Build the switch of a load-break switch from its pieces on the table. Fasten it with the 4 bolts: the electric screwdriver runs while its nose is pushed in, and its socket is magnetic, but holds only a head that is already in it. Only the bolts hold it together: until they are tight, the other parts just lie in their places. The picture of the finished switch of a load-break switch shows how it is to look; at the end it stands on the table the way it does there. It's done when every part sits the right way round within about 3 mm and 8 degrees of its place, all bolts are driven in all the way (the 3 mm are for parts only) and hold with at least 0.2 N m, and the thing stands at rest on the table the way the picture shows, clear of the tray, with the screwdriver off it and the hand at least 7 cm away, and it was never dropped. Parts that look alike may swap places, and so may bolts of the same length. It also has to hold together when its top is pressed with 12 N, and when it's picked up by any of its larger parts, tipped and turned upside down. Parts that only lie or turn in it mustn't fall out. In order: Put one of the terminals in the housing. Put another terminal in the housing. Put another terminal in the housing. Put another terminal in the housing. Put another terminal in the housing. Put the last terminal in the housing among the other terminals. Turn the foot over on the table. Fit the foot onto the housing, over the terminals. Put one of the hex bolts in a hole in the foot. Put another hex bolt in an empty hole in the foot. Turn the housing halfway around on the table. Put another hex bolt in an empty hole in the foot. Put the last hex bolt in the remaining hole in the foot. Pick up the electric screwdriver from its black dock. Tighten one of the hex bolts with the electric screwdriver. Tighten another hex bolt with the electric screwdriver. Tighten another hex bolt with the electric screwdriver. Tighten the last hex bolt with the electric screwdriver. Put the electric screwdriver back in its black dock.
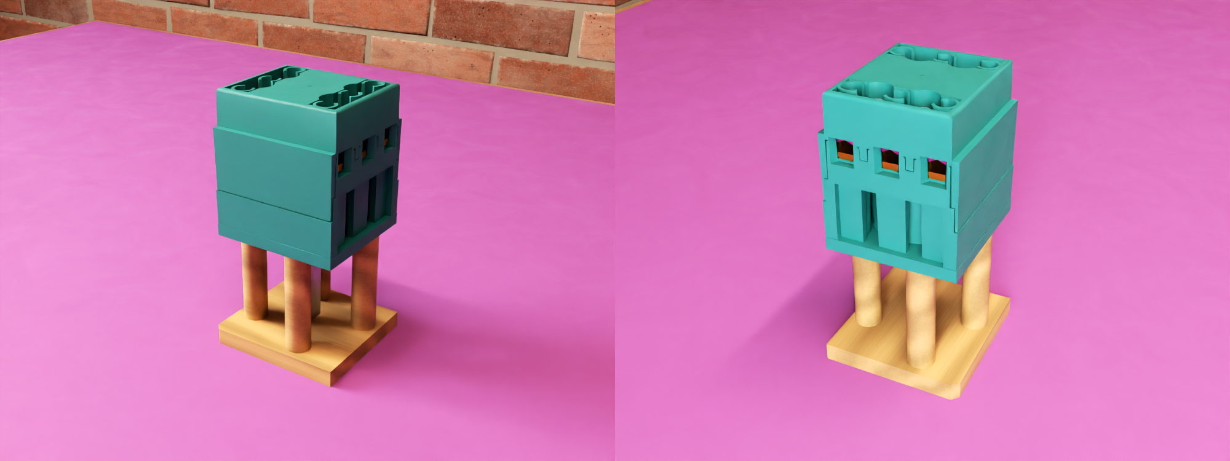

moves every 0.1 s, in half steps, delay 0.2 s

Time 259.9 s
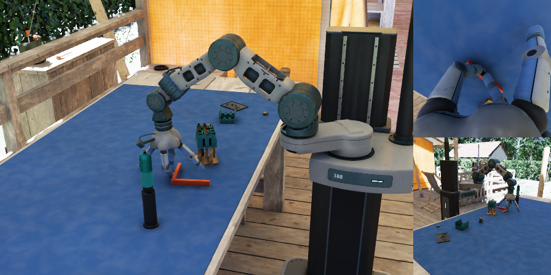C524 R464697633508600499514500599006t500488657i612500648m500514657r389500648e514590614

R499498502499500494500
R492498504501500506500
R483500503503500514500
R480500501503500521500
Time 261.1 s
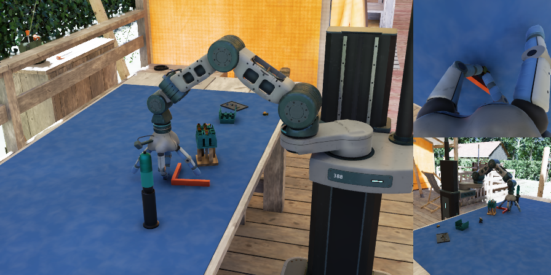C524 R460700634500600500514500599006t500488657i612500648m500513657r389500648e514591614

hold
Rt500501500m500497499
Rt500501500m500499500
Rt500498500m500502500
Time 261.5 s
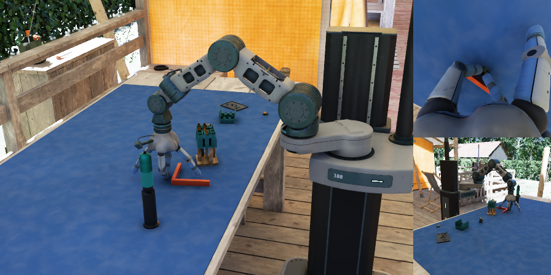C524 R460700634500600500514500599006t500488657i612500648m500513657r389500648e514591614

Rt500496500m500504500
Rt500492500i502500499m500507500r498500499
Rt500491500i507500495m500507500r493500495
Rt500494500i509500493r491500493
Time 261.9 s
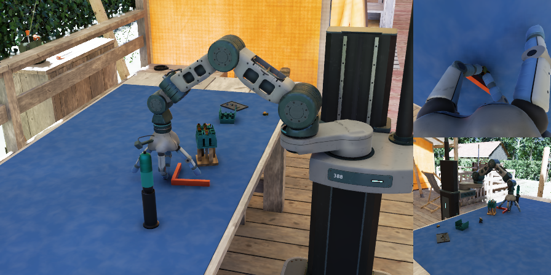C524 R460700634500600500514500599010t500486657i612500648m500515657r389500648e514591614

Ri509500493r491500493
Rr493500494
Ri504500496
hold
